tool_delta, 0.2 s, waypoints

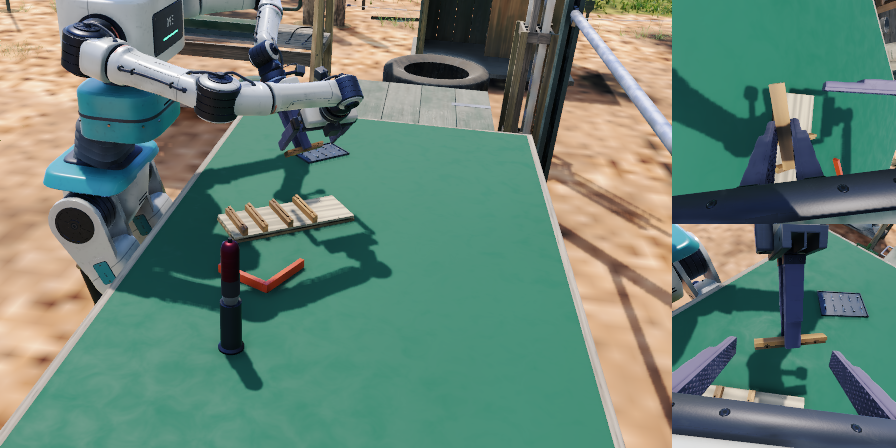R -30 674 1694, -32 71 63, 89 -1 46, 128. L -44 708 1741, 44 77 -47, 52 -64 -56, 18. Base. Camera 1598, 3 47 88, 100 -6 0

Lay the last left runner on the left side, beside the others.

R500500501500500500500 L495502500495490511492 B500500500
